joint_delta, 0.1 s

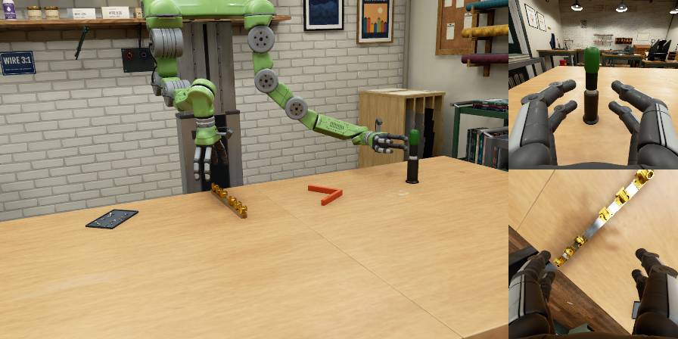R joints -3 -23 90 32 53 -131 93, 468 -156 885, -9 8 -99, 75 -65 -12, 126, tips 19 -71 147, 18 71 147, -18 71 147, -18 -71 147. L joints 67 5 28 38 121 -81 2, 496 576 885, 100 -1 0, -1 -100 0, 51, tips 19 34 146, 18 -33 147, -18 -34 147, -18 33 147. Torso joints 723. Base. Camera 1856 -530 1242, -91 34 -25, 36 93 -5

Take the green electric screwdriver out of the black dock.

R500499501500500500500499t500500500i500500500m500500500r500500500 L492514488489503508488501t500500500i500500500m500500500r500500500 B500500500
